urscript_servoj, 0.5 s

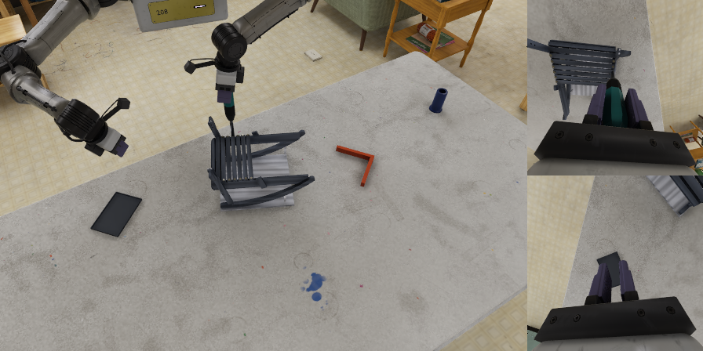R joints 74 46 -74 87 102 -96 85, 538 -258 259, -28 28 -92, 71 70 0, 16. L joints 113 26 -118 112 -71 59 -30, 451 59 303, -5 -15 -99, -97 26 1, 30. Torso joints 378. Base. Camera 1390 -57 1064, -62 15 -77, 26 97 -2
servoj([1.2879, 0.8078, -1.2946, 1.5099, 1.7844, -1.6671, 1.4876]) # right
rq_move(211) # right
servoj([1.9657, 0.4543, -2.0646, 1.9500, -1.2408, 1.0234, -0.5175]) # left
rq_move(174) # left
set_torso([0.378])
set_base([0.000, 0.000, 0.0000])

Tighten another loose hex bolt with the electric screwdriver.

servoj([1.9647, 0.4544, -2.0622, 1.9484, -1.2405, 1.0243, -0.5185]) # left
rq_move(254) # left
